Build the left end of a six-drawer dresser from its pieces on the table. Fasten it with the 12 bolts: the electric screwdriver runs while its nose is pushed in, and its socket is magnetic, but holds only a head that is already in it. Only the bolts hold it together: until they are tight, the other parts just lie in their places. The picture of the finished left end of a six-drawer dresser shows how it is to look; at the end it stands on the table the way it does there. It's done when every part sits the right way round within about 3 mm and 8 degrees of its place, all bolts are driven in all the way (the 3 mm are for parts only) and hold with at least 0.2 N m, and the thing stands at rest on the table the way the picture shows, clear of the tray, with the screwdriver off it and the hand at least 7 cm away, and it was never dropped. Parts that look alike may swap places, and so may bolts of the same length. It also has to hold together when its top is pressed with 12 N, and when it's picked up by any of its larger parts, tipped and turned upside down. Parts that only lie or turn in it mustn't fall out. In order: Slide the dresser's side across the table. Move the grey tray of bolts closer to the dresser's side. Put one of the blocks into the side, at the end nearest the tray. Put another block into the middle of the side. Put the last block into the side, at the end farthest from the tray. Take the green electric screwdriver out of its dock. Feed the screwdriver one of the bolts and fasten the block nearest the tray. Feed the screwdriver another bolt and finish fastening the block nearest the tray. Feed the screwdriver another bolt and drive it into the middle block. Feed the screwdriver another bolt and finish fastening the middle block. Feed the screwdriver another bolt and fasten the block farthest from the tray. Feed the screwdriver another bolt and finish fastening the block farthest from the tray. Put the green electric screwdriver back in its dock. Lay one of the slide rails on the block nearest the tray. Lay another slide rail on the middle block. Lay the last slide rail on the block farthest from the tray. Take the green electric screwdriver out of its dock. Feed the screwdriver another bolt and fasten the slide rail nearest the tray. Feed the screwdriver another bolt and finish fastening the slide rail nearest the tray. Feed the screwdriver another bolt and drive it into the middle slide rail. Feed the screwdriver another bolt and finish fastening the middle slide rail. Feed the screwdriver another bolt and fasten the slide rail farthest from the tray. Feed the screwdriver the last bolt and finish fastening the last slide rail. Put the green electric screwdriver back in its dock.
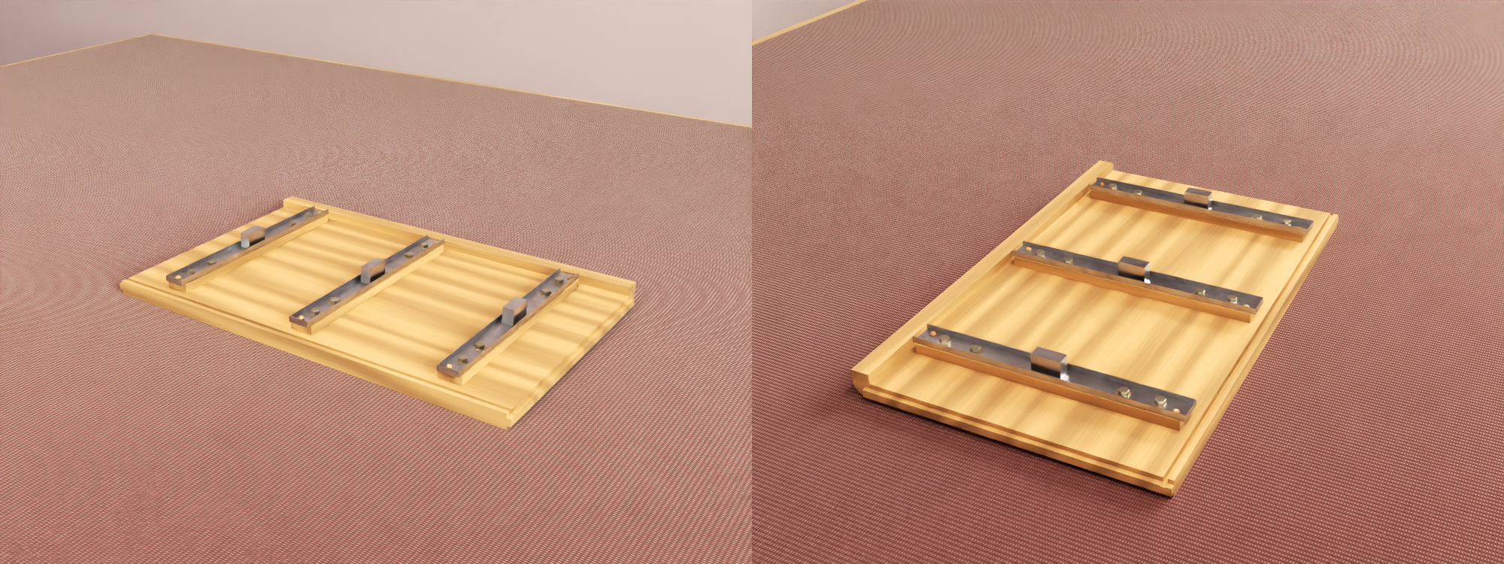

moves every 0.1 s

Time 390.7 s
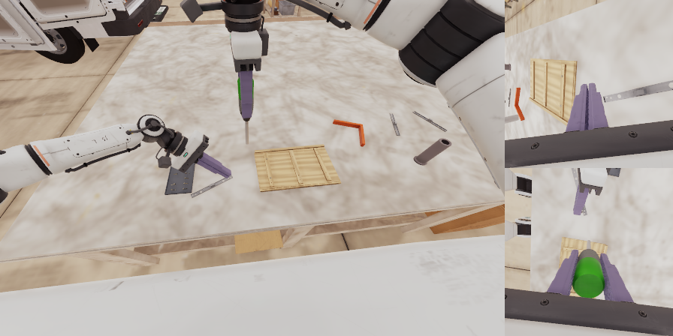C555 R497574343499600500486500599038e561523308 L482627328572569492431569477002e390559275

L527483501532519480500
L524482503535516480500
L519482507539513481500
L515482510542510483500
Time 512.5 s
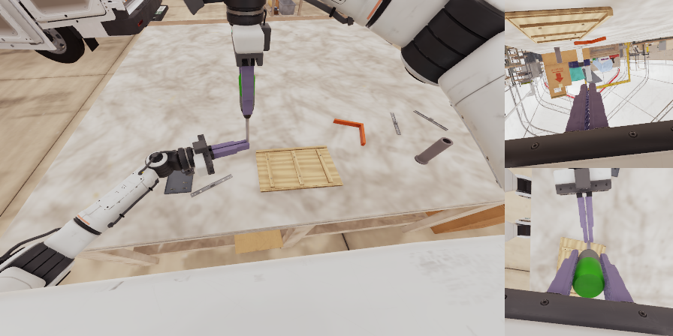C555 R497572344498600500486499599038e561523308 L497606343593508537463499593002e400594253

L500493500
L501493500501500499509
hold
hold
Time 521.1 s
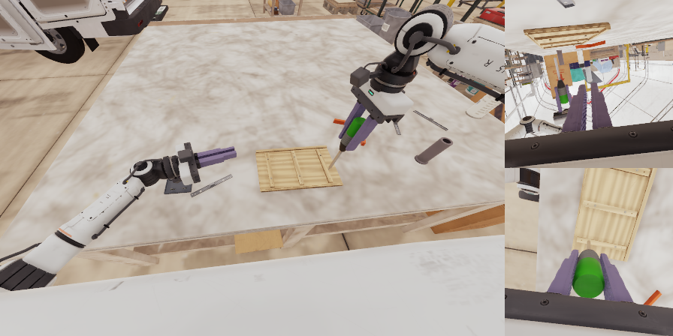C555 R571598335497600500486500599037e621538279 L486611338592508537463499593008e395594246

R503503500
hold
hold
R500499500501500500500
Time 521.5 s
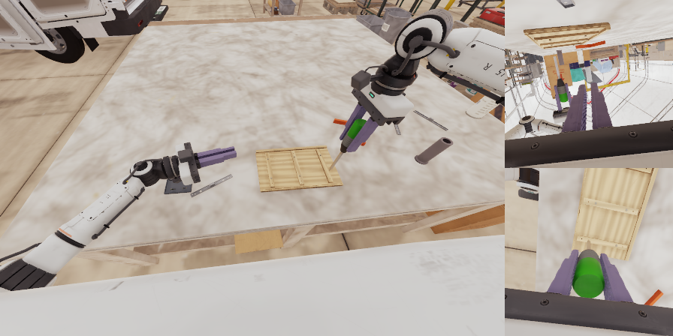C555 R572599335498600500486500599037e622539279 L486611338592508537463499593008e395594246

hold
L500500499
hold
hold
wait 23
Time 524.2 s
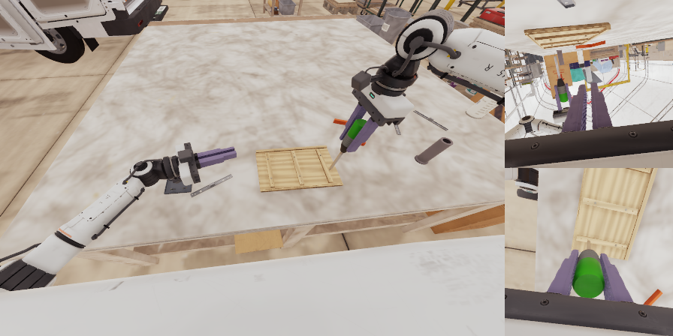C555 R572599335498600501486499599037e622539279 L486611338592508537463499593008e395594245

R500501500
R501505499
R501508498
R501510499
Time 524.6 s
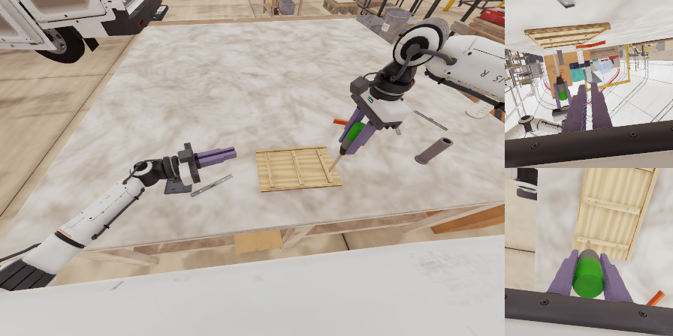C555 R573602334498600501486499599037e622539278 L486611338592508537463499593008e395594245

R500509500
R500505500
R500502499
R500501499
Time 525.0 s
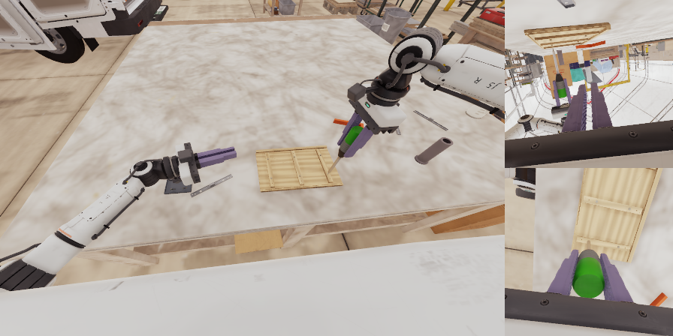C555 R573604334498600501486499599037e623540278 L486611338592508537463499593008e395594245

R500501500
R500501501
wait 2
R500499500500500500500
hold
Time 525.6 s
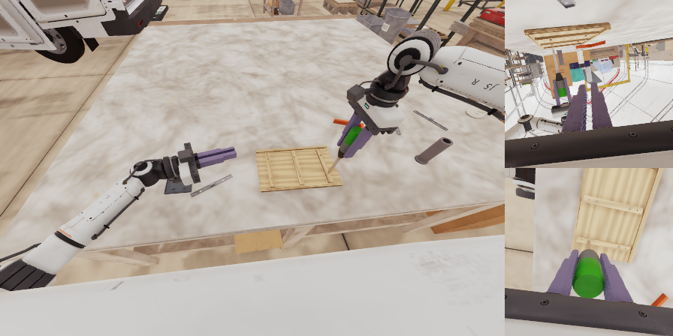C555 R573605334498600500486500599037e623541278 L486611338592508537463499593008e395594245

hold
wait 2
R500502499
R500505499
R500505499
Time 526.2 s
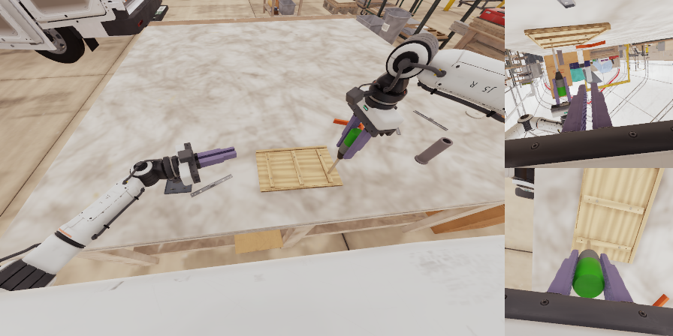C555 R573606334498600500486499599037e623541278 L486611338592508537463499593008e395594246

R499505499
hold
R500503499
R501503499
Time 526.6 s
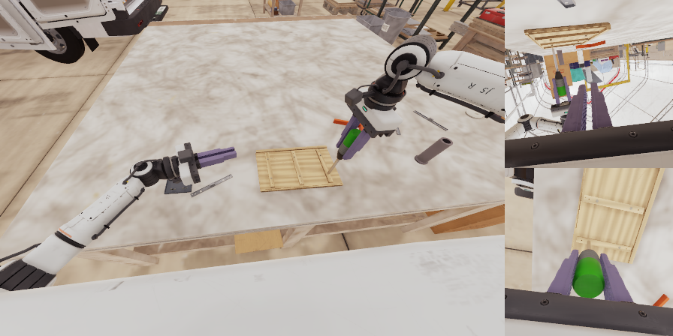C555 R573607334498600501486499599037e623541278 L486611338592508537463499593008e395594246

R501504499
hold
hold
hold
